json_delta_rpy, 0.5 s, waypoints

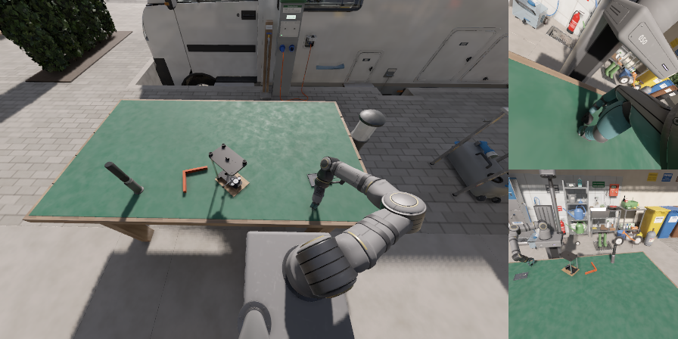R 348 -126 13, -4 -6 -100, -86 51 1, 17, tips 13 19 104, 13 60 105, 5 37 62. Base. Head 1 55. Camera 12 159 782, 58 1 -82, 2 -100 0

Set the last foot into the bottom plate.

{"arm": {"position": {"x": 2.1, "y": 5.2, "z": -2.0}, "rotation": {"roll": -33.9, "pitch": 18.1, "yaw": -5.5}, "thumb": {"thumb_x": 0.1, "thumb_y": -0.2, "thumb_z": 0.0}, "index": {"index_x": 0.0, "index_y": -0.1, "index_z": 0.0}, "middle": {"middle_x": 0.0, "middle_y": 0.1, "middle_z": -0.6}}, "base": {"forward": -0.1, "left": -0.3, "turn_left": 0.0}}
